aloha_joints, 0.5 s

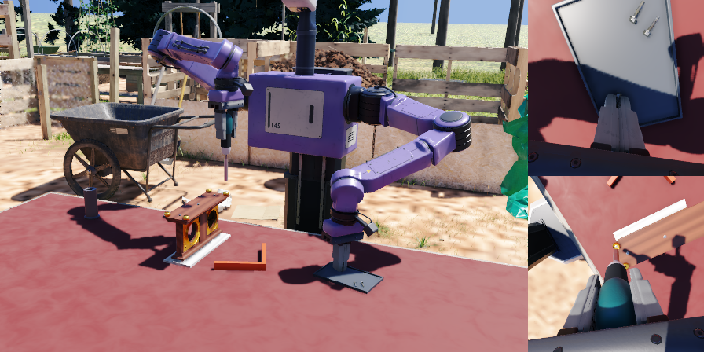R joints 129 34 73 110 90 103 -42, 412 -80 307, 0 0 -100, 98 -18 0, 35. L joints 83 63 74 106 -74 -82 -59, 460 287 15, -2 -3 -100, 80 -60 0, 3. Torso joints 716. Base. Camera 1642 650 593, -86 -43 -27, -45 89 2
[1.449, 1.108, 1.291, 1.852, -1.291, -1.436, -1.028, 0.04, 2.257, 0.599, 1.270, 1.928, 1.571, 1.801, -0.732, 0.37, 0.716, 0.000, 0.000, 0.000]

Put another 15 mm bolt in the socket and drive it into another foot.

[1.448, 1.109, 1.290, 1.855, -1.296, -1.434, -1.027, 0.00, 2.258, 0.597, 1.270, 1.927, 1.571, 1.803, -0.733, 0.26, 0.716, 0.000, 0.000, 0.000]
